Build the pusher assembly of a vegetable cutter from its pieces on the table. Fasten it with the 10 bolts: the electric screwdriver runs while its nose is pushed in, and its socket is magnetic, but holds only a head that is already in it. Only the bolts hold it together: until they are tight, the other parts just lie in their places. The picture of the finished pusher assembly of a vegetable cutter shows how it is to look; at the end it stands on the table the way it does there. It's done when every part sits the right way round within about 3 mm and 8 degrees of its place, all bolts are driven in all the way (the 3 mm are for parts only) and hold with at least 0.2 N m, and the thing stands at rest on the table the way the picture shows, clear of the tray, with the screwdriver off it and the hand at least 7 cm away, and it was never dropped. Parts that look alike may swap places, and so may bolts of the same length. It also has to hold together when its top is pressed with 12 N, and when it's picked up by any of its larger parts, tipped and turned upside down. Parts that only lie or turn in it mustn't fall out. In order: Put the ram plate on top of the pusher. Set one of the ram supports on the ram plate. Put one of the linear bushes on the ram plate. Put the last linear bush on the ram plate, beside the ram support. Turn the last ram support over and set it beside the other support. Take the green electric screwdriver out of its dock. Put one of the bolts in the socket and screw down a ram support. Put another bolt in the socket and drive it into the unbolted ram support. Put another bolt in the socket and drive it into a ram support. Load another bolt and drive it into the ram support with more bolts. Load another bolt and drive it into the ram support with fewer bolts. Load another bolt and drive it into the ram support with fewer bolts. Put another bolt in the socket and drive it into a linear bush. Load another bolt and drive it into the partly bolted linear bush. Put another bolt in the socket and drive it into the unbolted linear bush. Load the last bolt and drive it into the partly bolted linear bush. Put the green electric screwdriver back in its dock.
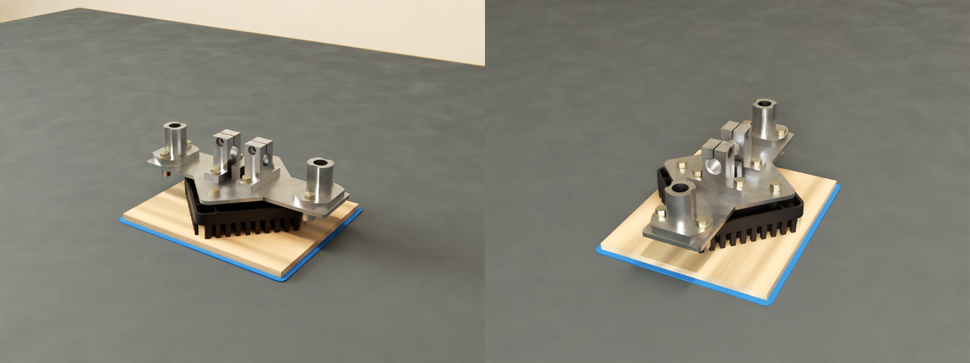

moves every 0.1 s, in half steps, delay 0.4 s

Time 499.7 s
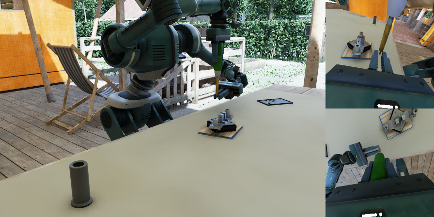C515 R555534556501600498433499426031e502486504 L556571555437519425423499564011e587558672

R501494454 L552506550520500490500
R502498438 L567508560527498486495
R499502424 L578510568533496485500
R498502418 L581508571537496484500
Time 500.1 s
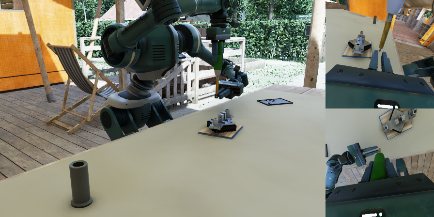C515 R555533555501600498433499426031e502485503 L558571558437520425423499564011e587556674

R498502418 L582508572537496481500
R498502418 L583508574539494480500
R500502417 L583508570539494480500
R501502419 L582506568539494480500
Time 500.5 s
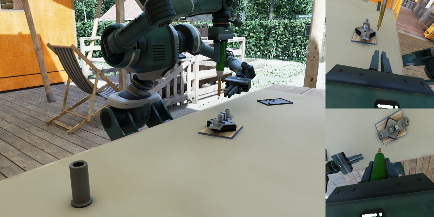C515 R555533543501600499433499425031e496487498 L571573570441539429422494562007e589542682

R500510430500500500500 L582506568538492478500
R500518444 L581506571537490476500
R499524462 L582510572537490476500
R500524478500500500500 L583512574536490479500
